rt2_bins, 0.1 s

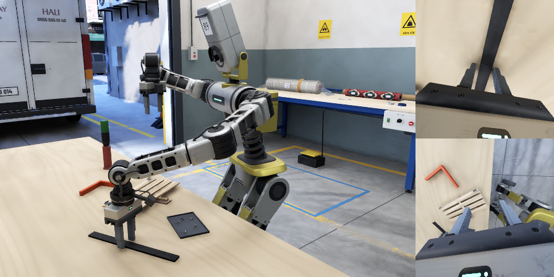R 336 -173 1070, 1 0 -100, -86 -50 0, 64. L 552 336 776, -1 0 -100, 74 67 0, 38. Base. Camera 666 1271 1306, -36 -90 -24, -93 37 -1

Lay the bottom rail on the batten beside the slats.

0 128 128 128 128 128 128 108 128 128 127 128 128 128 166 128 128 128
